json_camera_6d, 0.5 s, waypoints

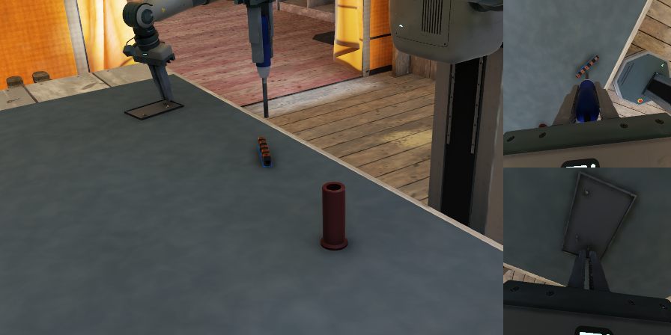R -254 -216 1790, 22 79 58, -78 -21 58, 8. L 24 -246 1301, 6 90 42, 49 -40 77, 33. Base. Camera 573, -6 -90 -42
{"right": {"position": [-0.254, -0.216, 1.790], "rotation": [-0.582, 0.579, -0.571, -0.784, -0.213, 0.583], "gripper": 0.008}, "left": {"position": [0.024, -0.246, 1.301], "rotation": [-0.867, -0.160, 0.471, 0.494, -0.398, 0.773], "gripper": 0.033}, "base": [0.000, 0.000, 0.000]}

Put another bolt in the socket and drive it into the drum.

{"right": {"position": [-0.254, -0.203, 1.795], "rotation": [-0.582, 0.579, -0.571, -0.784, -0.213, 0.583], "gripper": 0.009}, "left": {"position": [0.024, -0.247, 1.301], "rotation": [-0.867, -0.160, 0.471, 0.494, -0.398, 0.773], "gripper": 0.023}, "base": [0.000, 0.000, 0.000]}
